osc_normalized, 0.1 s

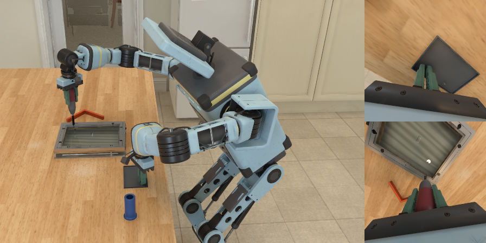R 591 -419 172, 0 0 -100, 87 50 0, 34. L 406 68 16, 0 0 -100, 19 -98 0, 6. Base. Camera 808 1388 1043, -35 -81 -48, -93 38 4

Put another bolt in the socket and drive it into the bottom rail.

[0.000, 0.000, 0.000, 0.000, 0.000, 0.000, 0.55, 0.003, -0.001, 0.000, 0.000, 0.000, 0.000, 0.94, 0.000, 0.000, 0.000]
